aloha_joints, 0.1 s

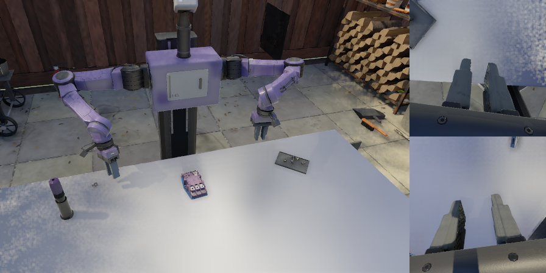R joints 99 104 70 131 -80 -78 -68, 395 -386 59, 29 9 -95, -83 -47 -29, 36. L joints 107 67 81 120 62 112 10, 429 250 162, 0 0 -100, -11 -99 0, 20. Torso joints 663. Base. Camera 1320 -309 958, -74 25 -62, 29 96 4
[1.865, 1.165, 1.405, 2.099, 1.090, 1.955, 0.176, 0.21, 1.733, 1.821, 1.222, 2.289, -1.402, -1.364, -1.183, 0.38, 0.663, 0.000, 0.000, 0.000]

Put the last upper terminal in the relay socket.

[1.866, 1.164, 1.405, 2.098, 1.089, 1.956, 0.176, 0.21, 1.723, 2.016, 1.227, 2.254, -1.401, -1.259, -1.282, 0.38, 0.663, 0.000, 0.000, 0.000]
